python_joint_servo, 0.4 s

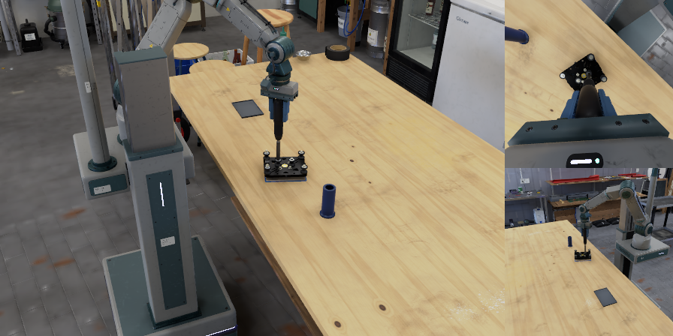R joints 73 32 -58 108 32 58 83, -149 -415 218, 0 0 -100, 74 68 0, 35. Torso joints 497. Base. Camera -1564 210 1006, 79 -30 -54, -36 -93 -1
arm.servo_j([1.266, 0.558, -1.012, 1.884, 0.556, 1.018, 1.449])
arm.gripper.move(0.035)
torso.move(0.497)
base.move(0.000, 0.000, 0.000)

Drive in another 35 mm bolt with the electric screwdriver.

arm.servo_j([1.251, 0.544, -1.026, 1.884, 0.542, 1.026, 1.459])
arm.gripper.move(0.025)
